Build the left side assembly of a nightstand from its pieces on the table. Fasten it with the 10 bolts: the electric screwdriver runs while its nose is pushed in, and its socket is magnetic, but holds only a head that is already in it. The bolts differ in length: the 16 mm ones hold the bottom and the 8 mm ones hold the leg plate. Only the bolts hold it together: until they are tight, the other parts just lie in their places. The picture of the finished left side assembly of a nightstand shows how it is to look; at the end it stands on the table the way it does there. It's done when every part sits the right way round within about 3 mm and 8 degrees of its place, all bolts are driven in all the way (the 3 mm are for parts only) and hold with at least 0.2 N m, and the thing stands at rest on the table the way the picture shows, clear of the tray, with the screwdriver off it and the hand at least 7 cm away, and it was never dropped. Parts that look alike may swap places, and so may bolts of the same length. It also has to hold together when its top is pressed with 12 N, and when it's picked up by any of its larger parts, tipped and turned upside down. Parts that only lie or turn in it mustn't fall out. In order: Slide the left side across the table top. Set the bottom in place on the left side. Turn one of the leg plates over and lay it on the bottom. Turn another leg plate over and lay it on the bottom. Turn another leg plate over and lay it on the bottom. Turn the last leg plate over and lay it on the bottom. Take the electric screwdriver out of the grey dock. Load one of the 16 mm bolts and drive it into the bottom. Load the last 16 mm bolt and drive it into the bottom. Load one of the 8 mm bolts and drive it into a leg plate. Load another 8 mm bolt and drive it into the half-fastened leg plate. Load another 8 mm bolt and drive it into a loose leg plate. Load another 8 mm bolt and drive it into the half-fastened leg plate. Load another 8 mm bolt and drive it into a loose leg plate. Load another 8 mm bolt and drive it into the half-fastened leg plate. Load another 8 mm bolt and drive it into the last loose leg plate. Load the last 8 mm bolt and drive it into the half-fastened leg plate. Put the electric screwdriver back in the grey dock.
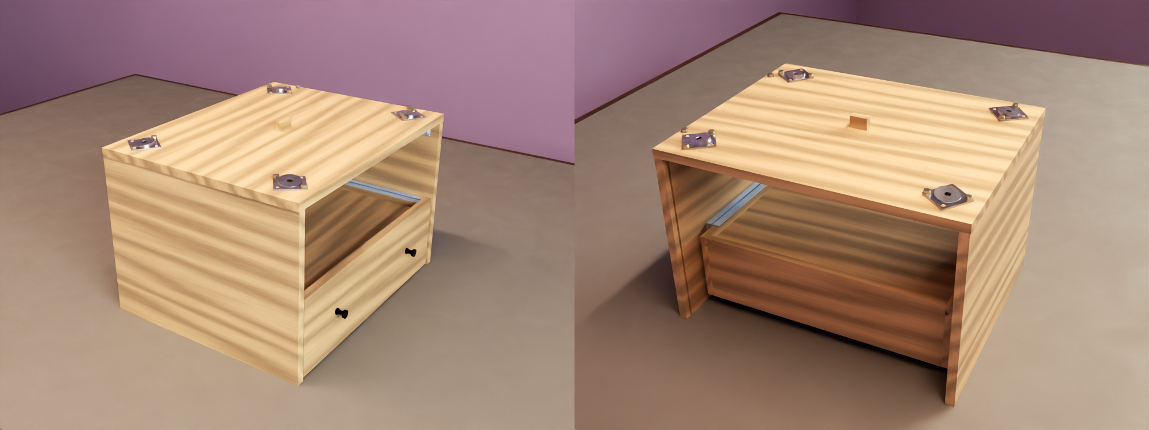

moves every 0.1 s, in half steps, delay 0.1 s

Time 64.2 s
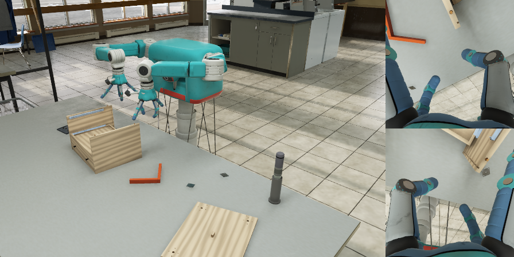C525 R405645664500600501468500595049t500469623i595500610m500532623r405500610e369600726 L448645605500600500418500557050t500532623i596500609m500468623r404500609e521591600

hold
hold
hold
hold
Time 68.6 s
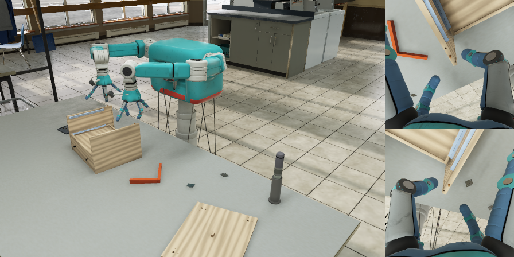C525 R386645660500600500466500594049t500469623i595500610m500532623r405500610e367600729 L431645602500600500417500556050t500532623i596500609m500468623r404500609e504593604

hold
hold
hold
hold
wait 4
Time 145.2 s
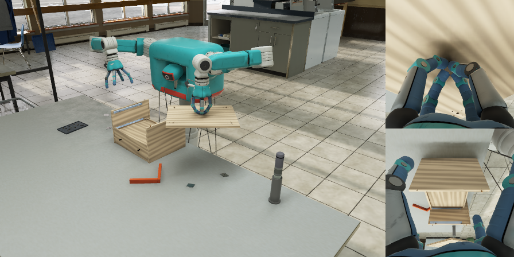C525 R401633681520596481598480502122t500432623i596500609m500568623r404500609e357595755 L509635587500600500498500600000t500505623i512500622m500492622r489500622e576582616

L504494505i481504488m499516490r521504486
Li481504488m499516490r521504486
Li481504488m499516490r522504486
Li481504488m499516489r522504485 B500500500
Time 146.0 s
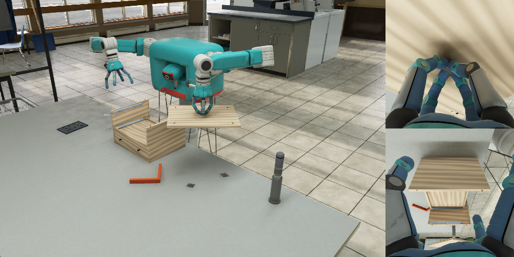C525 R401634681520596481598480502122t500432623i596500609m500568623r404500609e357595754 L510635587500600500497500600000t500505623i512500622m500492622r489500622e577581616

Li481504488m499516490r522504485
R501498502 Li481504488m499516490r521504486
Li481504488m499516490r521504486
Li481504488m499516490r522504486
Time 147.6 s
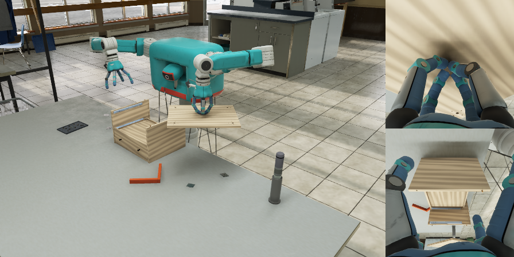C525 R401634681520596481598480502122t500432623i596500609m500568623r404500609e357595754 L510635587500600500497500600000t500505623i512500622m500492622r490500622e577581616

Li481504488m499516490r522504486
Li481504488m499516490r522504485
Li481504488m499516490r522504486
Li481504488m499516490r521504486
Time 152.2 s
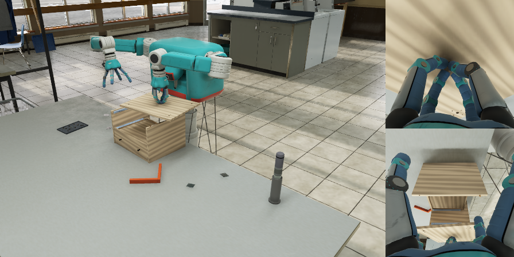C525 R396633686519596480598481502126t500427623i596500609m500573623r404500609e356595761 L459637626500600500557500582000t500505623i512500622m500492622r490500622e528588600

L443514548500520500500i481505488m499517489r521504486
L446516545500518500500i481505488m499517489r521504486
L453518540501514502500i481505488m499517489r521504486
L464520529501510502500i481505488m499517489r521504486
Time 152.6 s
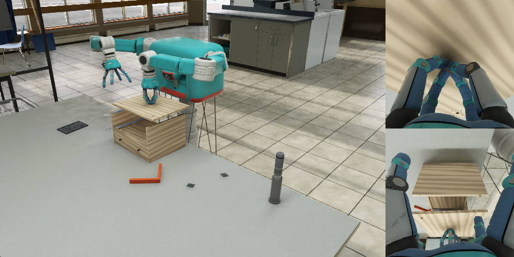C525 R396634686519596480598481502126t500427623i596500609m500573623r404500609e356595761 L446642636500600500568500573000t500505623i512500622m500492622r490500622e512591602

L477520520i481505488m499517489r521504486
L490516510498502501500i481505488m499517489r521504486
L498510507i481505488m499517489r521504486
L502506503i481505488m499517489r521504486
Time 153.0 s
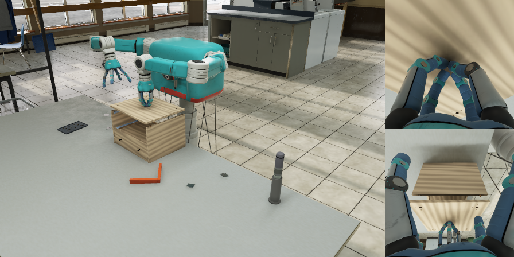C525 R396633685519596480598481502126t500427623i596500609m500573623r404500609e356595761 L442647640500600500571500571000t500505623i512500622m500492622r490500622e505595604

Li481505488m499517489r521504486
Li481505488m499517489r521504487
L501496502i481505488m499517489r521504487
Li481505488m499517489r521504486
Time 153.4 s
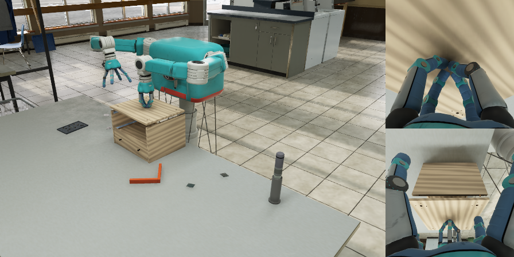C525 R396633685519596480598481502126t500427623i596500609m500573623r404500609e356595761 L442648640500600500571500571000t500505623i512500622m500492622r489500622e505595603

Li481505488m499517489r521504486
L501494502i481505488m499517489r521504486
Li481505488m499517489r521504486
Li481505488m499517489r521504486
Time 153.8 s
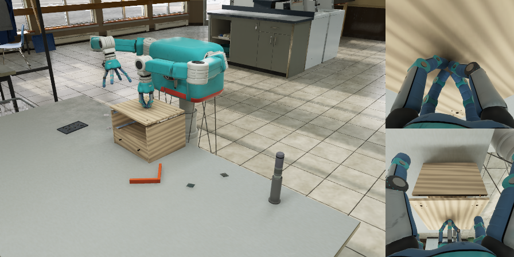C525 R396633685519596480598481502126t500427623i596500609m500573623r404500609e356595761 L442648640500600500571500571000t500505623i512500622m500492622r489500622e505595603

Li481505488m499517489r521504486
Li481505488m499517489r521504486
Li481505488m499517489r521504486
Li481505488m499517488r521504486
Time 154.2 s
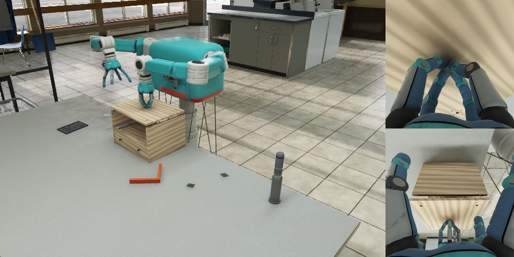C525 R396633685519596480598481502126t500427623i596500609m500573623r404500609e356595761 L442648640500600500571500571000t500505623i512500622m500492622r489500622e505595603

Li481505488m499517488r521504486
Li481505488m499517488r521504486
Li481505488m499517489r521504486
Li481505488m499517489r521504486
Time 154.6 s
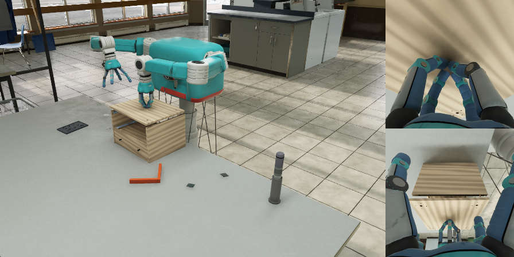C525 R396633685519596480598481502126t500427623i596500609m500573623r404500609e356595761 L442648640500600500571500571000t500505623i512500622m500492622r489500622e505595603

Li481505488m499517489r521504486
Li481505488m499517489r521504486
Li481505488m499517489r521504486
Li481505488m499517489r521504486
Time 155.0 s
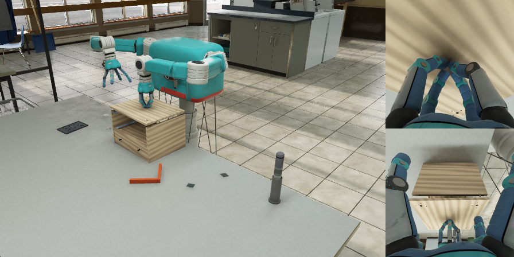C525 R396633685519596480598481502126t500427623i596500609m500573623r404500609e356595761 L442648640500600500571500571000t500505623i512500622m500492622r489500622e505595603

Li481505488m499517489r521504486
Li481505488m499517489r521504486
Li481505488m499517489r521504486
Li481505488m499517489r521504486
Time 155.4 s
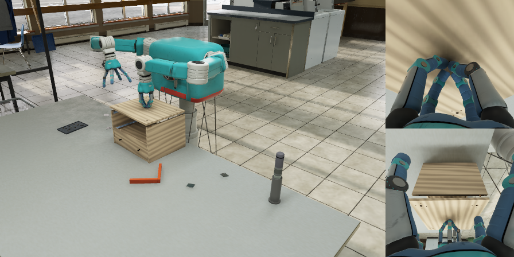C525 R396633685519596480598481502126t500427623i596500609m500573623r404500609e356595761 L442648640500600500571500571000t500505623i512500622m500492622r489500622e505595603

Li481505488m499517489r521504486
Li481505488m499517489r521504486
Li481505488m499517488r521504486
Li481505488m499518488r521505486
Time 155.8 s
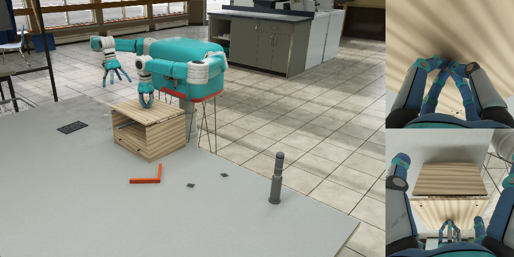C525 R396633685519596480598481502126t500427623i596500609m500573623r404500609e356595761 L442648640500600500571500571000t500505623i512500622m500492622r489500622e505595603

Li481505488m499518489r521505486
Li481505488m499517489r521505486
Li481505488m499518488r521505486
Li481505488m499518488r521505486
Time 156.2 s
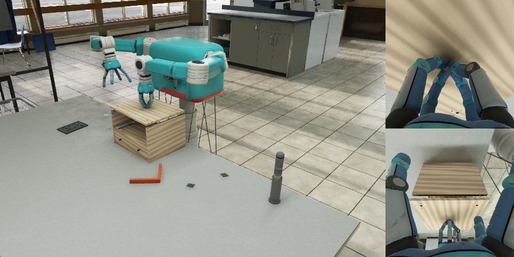C525 R396633685519596480598481502126t500427623i596500609m500573623r404500609e356595761 L442648640500600500571500571000t500505623i512500622m500492622r489500622e505595603

Li481505488m499518488r521505486
Li481505488m499518488r521505486
Li481505488m499518488r521505486
Li481505488m499518488r521505486
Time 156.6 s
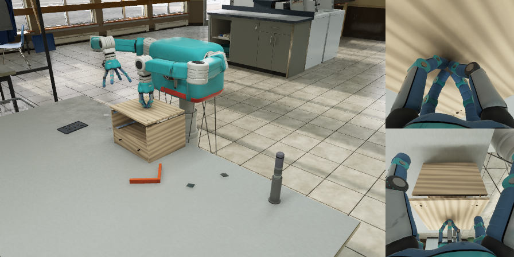C525 R396633685519596480598481502126t500427623i596500609m500573623r404500609e356595761 L442648640500600500571500571000t500505623i512500622m500492622r489500622e505595603

Li481505488m499518488r521505486
Li481505488m499518488r521505486
Li481505488m499518488r521505486
Li481505488m499518488r521505486
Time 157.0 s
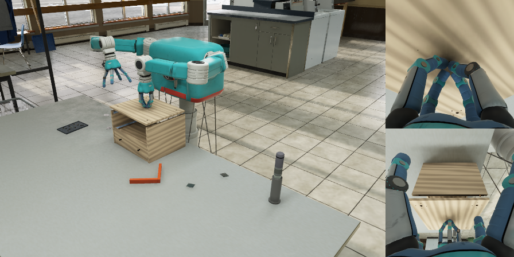C525 R396633685519596480598481502126t500427623i596500609m500573623r404500609e356595761 L442648640500600500571500571000t500505623i512500622m500492622r489500622e505595603

Li481505488m499518488r521505486
Li481505488m499518488r521505486
Li481505488m499518488r521505486
Li481505488m499518488r521505486
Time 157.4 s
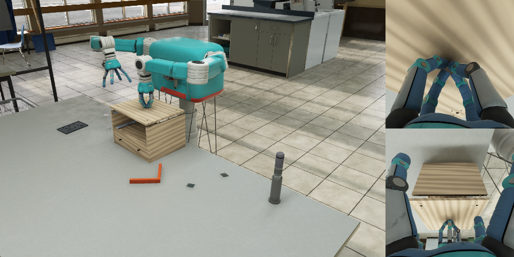C525 R396633685519596480598481502126t500427623i596500609m500573623r404500609e356595761 L442648640500600500571500571000t500505623i512500622m500492622r489500622e505595603

Li481505488m499518488r521505486
Li481505488m499518488r521505486
Li481505488m499518488r521505486
Li481505488m499518488r521505486
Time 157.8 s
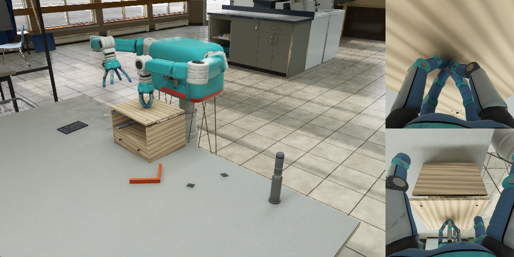C525 R396633685519596480598481502126t500427623i596500609m500573623r404500609e356595761 L442648640500600500571500571000t500505623i512500622m500492622r489500622e505595603

Li481505488m499518488r521505486
Li481505488m499518488r521505486
Li481505488m499518488r521505486
Li481505488m499518488r521505486
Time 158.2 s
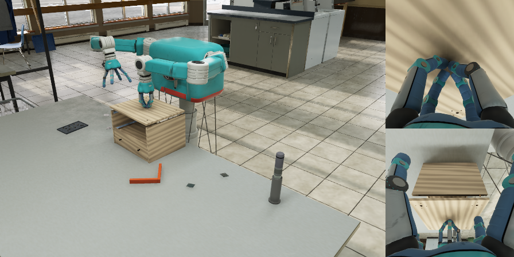C525 R396633685519596480598481502126t500427623i596500609m500573623r404500609e356595761 L442648640500600500571500571000t500505623i512500622m500492622r489500622e505595603

L504498502500500497500i481505488m499518488r521505486
L504500502i481505488m499518488r521505486
L504500502i481505488m499518488r521505486
Li481505488m499518488r521505486
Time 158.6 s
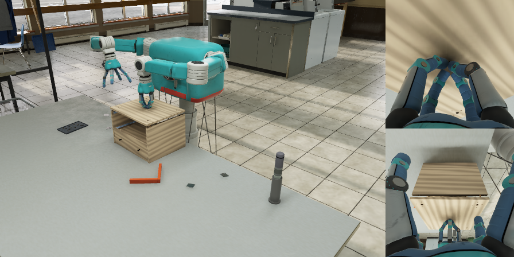C525 R396634685519596480598481502126t500427623i596500609m500573623r404500609e356595761 L442649640501600500571499571000t500505623i512500622m500492622r489500622e504596604

Li481505488m499518488r521505486
Li481505488m499518488r521505486
Li481505488m499518488r521505486
Li481505488m499518488r521505486
Li481505488m499518488r521505486
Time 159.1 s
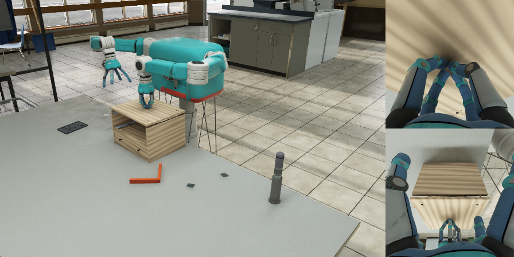C525 R396633685519596480598481502126t500427623i596500609m500573623r404500609e356595761 L442649640501600500571499571000t500505623i512500622m500492622r489500622e505596603

Li481505488m499518488r521505486
Li481505488m499518488r521505486
Li481505488m499518488r521505486
Li481505488m499518488r521505486
Li481505488m499518488r521505486
Li481505488m499518488r521505486
Li481505488m499518488r521505486
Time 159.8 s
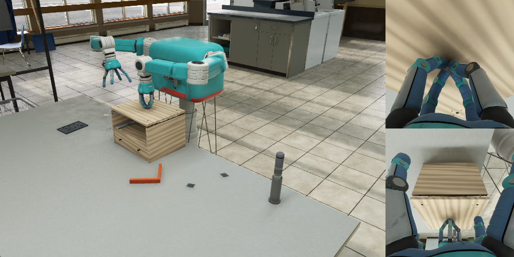C525 R396633685519596480598481502126t500427623i596500609m500573623r404500609e356595761 L442649640501600500571499571000t500505623i512500622m500492622r489500622e505596603

Li481505488m499518488r521505486
Li481505488m499518488r521505486
Li481505488m499518488r521505486
Li481505488m499518488r521505486
Li481505488m499518488r521505486
Li481505488m499518488r521505486
Li481505488m499518488r521505486
Li481505488m499518487r521505486
Li481505488m499518487r521505486
Li481505488m499518488r521505486
Li481505488m499518488r521505486
Li481505488m499518488r521505486
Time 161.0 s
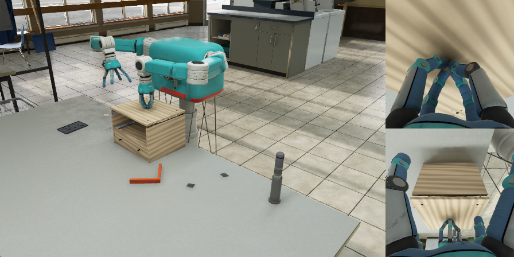C525 R396633685519596480598481502126t500427623i596500609m500573623r404500609e356595761 L442649640501600500571499571000t500505623i512500622m500492622r489500622e505596603

Li481505488m499518488r521505486
Li481505488m499518488r521505486
Li481505488m499518488r521505486
Li481505488m499518488r521505486
Li481505488m499518488r521505486
Li481505488m499518488r521505486
Li481505488m499518488r521505486
Li481505488m499518488r521505486
Li481505488m499518488r521505486
Li481505488m499518488r521505486
Li481505488m499518488r521505486
Li481505488m499518488r521505486
Li481505488m499518488r521505486
Li481505488m499518488r521505486
Li481505488m499518488r521505486
Li481505488m499518488r521505486
Li481505488m499518488r521505486
Li481505488m499518488r521505486
Li481505488m499518488r521505486
L501496502i481505488m499518488r521505486
L501498502i481505488m499518488r521505486
L502500503i481505488m499518488r521505486
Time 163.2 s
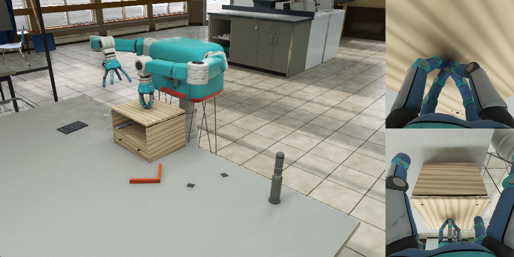C525 R396633685519596480598481502126t500427623i596500609m500573623r404500609e356595761 L442649640501600500571499571000t500505623i512500622m500492622r489500622e505596603

Li481505488m499518488r521505486
L502498503i481505488m499518488r521505486
Li481505488m499518488r521505486
L498496501i481505488m499518488r521505486
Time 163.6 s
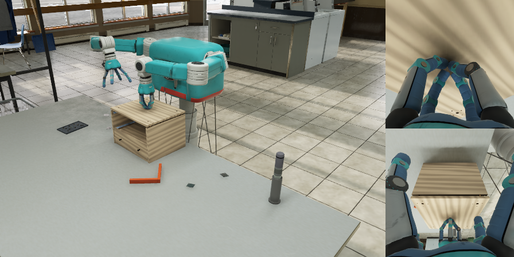C525 R396633685519596480598481502126t500427623i596500609m500573623r404500609e356595761 L443650640501600500571499571000t500505623i512500622m500492622r489500622e505596603

L498496501i481505488m499518488r521505486
L500496500i481505488m499518488r521505486
L502496499i481505488m499518488r521505486
L503496500i481505488m499518488r521505486
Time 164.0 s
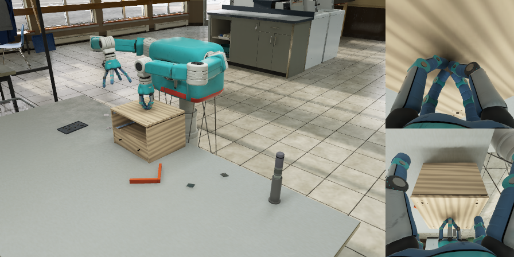C525 R396633686519596480598481502126t500427623i596500609m500573623r404500609e356595761 L442650640501600500571499571000t500505623i512500622m500493622r489500622e504597604

L504496502t500488493i481505488m499518488r521505486
Li481505488m499518488r521505486
Lt500487492i481505488m499518488r521505486
Li481505488m499518488r521505486
Li481505488m499518488r521505486
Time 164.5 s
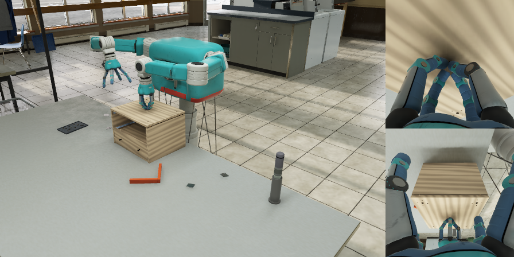C525 R396634685519596480598481502126t500427623i596500609m500573623r404500609e356595761 L442651640501600500571499571000t500505623i512500622m500492622r490500622e505597603

L501496502i481505488m499518488r521505486
Li481505488m499518488r521505486
Li481505488m499518488r521505486
Li481505488m499518488r521505486
Li481505488m499518488r521505486
Li481505488m499518488r521505486
Li481505488m499518488r521505486
Li481505488m499518488r521505486
Li481505488m499518488r521505486
Li481505488m499518488r521505486
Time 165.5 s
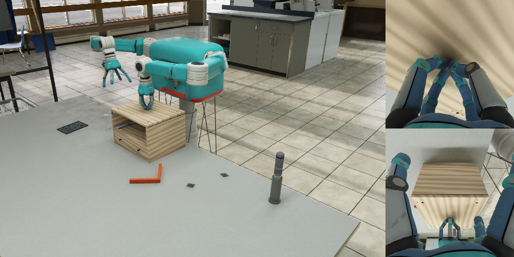C525 R396633685519596480598481502126t500427623i596500609m500573623r404500609e356595761 L442651640501600500571499571000t500505623i512500622m500492622r489500622e505597603

Li481505488m499518488r521505486
Li481505488m499518488r521505486
Li481505488m499518488r521505486
Li481505488m499518488r521505486
Li481505488m499518488r521505487
Li481505488m499518488r521505487
Li481505488m499518488r521505486
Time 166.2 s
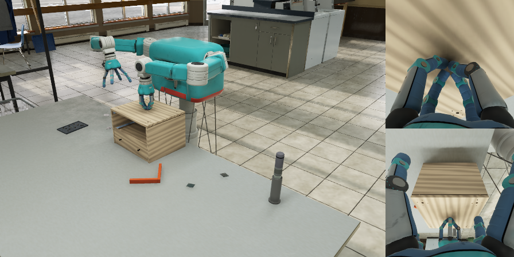C525 R396633685519596480598481502126t500427623i596500609m500573623r404500609e356595761 L442651640501600500571499571000t500505623i512500622m500492622r489500622e505597603

Li481505488m499518488r521505486
Li481505488m499518488r521505486
Li481505488m499518488r521505486
Li481505488m499518488r521505486
Li481505488m499518488r521505486
Li481505488m499518488r521505486
Li481505488m499518488r521505486
Li481505488m499518488r521505486
Li481505488m499518488r521505486
Li481505488m499518488r521505486
Li481505488m499518488r521505486
Li481505488m499518488r521505486
Li481505488m499518488r521505486
Li481505488m499518488r521505486
Li481505488m499518488r521505486
Li481505488m499518488r521505486
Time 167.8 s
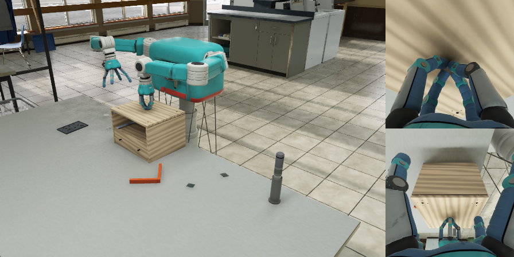C525 R396633685519596480598481502126t500427623i596500609m500573623r404500609e356595761 L442651640501600500571499571000t500505623i512500622m500492622r489500622e505597603

Li481505488m499518488r521505486
Li481505488m499518488r521505486
Li481505488m499518488r521505486
Li481505488m499518488r521505486
Li481505488m499518488r521505486
L501496502i481505488m499518488r521505486
L501500502t500489493i484502490m499516490r518502489
Lt500495497i493502496m500507496r508502496
L501498502t500501500i501500500m500499500r499500500
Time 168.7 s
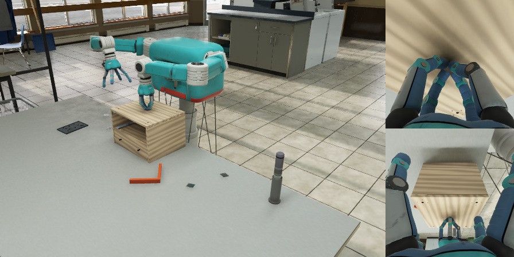C525 R396633685519596480598481502126t500427623i596500609m500573623r404500609e356595761 L442651640501600500571499571000t500505623i512500622m500492622r489500623e504597603

L501498502t500501500i501500500m500498500r499500500
Li499500500m500500499
Lt500501499i500500499m500499499r500500499
Lt500502500i502500500m500498500r498500500
Li502500499r498500499
Lt500502500i503500500m500498500r497500500
Lt500506500m500497500
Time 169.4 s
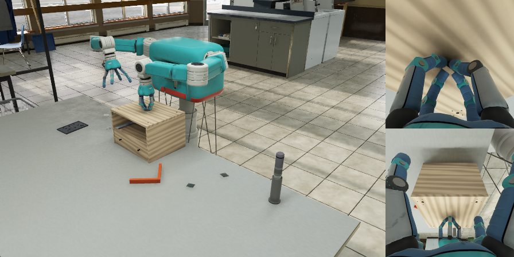C525 R396634686519596480598481502126t500427623i596500609m500573623r404500609e356595761 L442652640501600500571499571006t500508623i515500622m500489622r486500623e504597603

Li500500501m500497501r500500501
L503494500i498500501m500497501
Lt500504500i500500501m500496501r498500500
Li501500500
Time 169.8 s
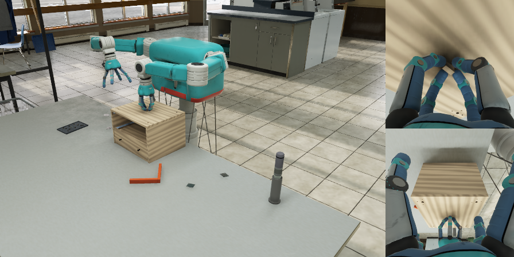C525 R396634686519596480598481502126t500427623i596500609m500573623r404500609e356595761 L442652640501600500571499571014t500514623i517500623m500487622r484500623e505597603

L501494502m500497500
L501490502t500503500i503500500m500496500r497500500
L501484502t500503500
L501478502
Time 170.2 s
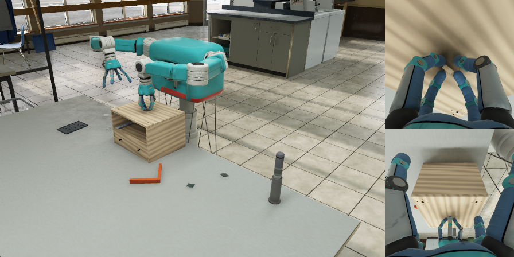C525 R396634686519596480598481502126t500427623i596500609m500573623r404500609e356595761 L442651640501600500571499571022t500518623i518500623m500483623r482500623e505597603

L501472502
L501470502
L501470502
L501478502
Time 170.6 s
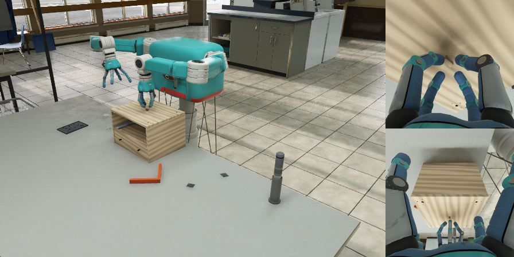C525 R396634686519596480598481502126t500427623i596500609m500573623r404500609e356595761 L442646640501600500571499571026t500520623i520500623m500480623r481500623e505594604

hold
hold
hold
hold
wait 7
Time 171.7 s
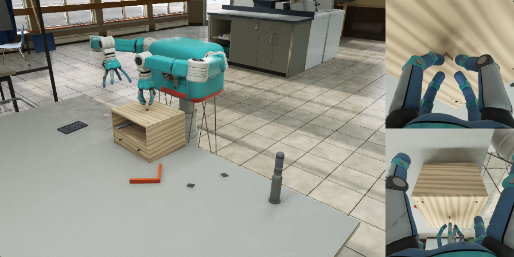C525 R396634686519596480598481502126t500427623i596500609m500573623r404500609e356595761 L442644640501600500571499571026t500520623i520500623m500480623r481500623e505593604

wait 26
Lt500502501i503500501m500498501r497500501
Lt500513504i516500504m500487504r484500505
Lt500531505i549500501m500468505r454500502
Lt500541501i566500489m500455500r437500491
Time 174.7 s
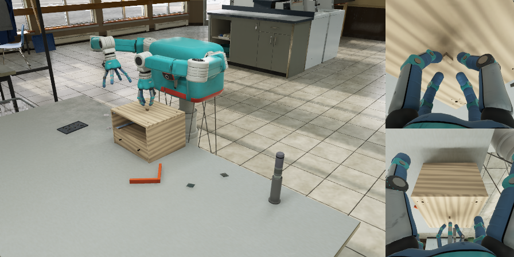C525 R396634686519596480598481502126t500427623i596500609m500573623r404500609e356595761 L442644640501600500571499571041t500528626i529500626m500473626r472500626e505593604

Lt500537497i553500485m500460496r447500486
Lt500523495i533500483
Lt500512496i515500489
Li508500493r490500492
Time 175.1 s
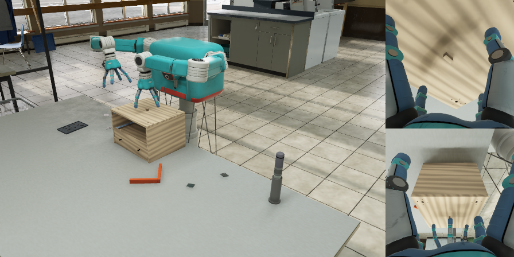C525 R396634686519596480598481502126t500427623i596500609m500573623r404500609e356595761 L442644640501600500571499571126t500570624i591500613m500430624r413500616e505593604

Lt500502499r492500494
Li503500497
Lr497500497
Lr499500499
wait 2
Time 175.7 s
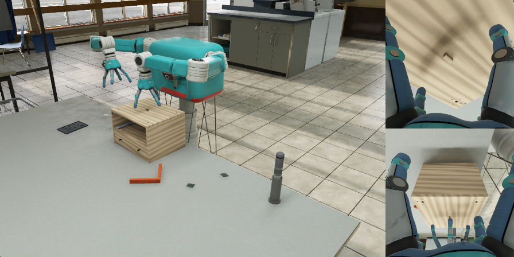C525 R396634686519596480598481502126t500427623i596500609m500573623r404500609e356595761 L442644640501600500571499571126t500573623i592500612m500428623r404500608e505593604

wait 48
R501498502t500502500m500498500
R500504503501498502500t500505501i499500501m500493502r500500499
R495512504500492503500t500511503i496500503m500485504r502500502
R491526504499484506500t500521504i495500504m500470505r503500503
R486538508502478509500t500524503i495500504m500464502r505500504
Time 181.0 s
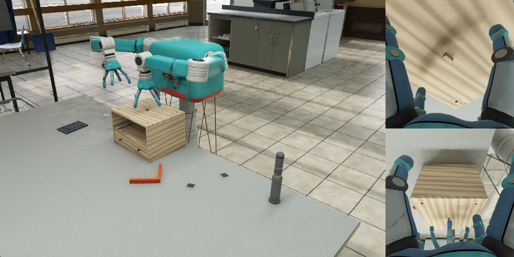C525 R396635686519596481598482504120t500433624i595500610m500566625r406500611e356596761 L442644640501600500571499571126t500573623i592500612m500428623r404500608e505593604

R483552508501472512500t500525500i495500504m500462496r506500504
R479560508501468512500t500518497i495500504m500472493r506500504
R479564508501464512500t500517494i494500504m500476486r506500504
R480564510502464513500t500518491i494500504r506500504
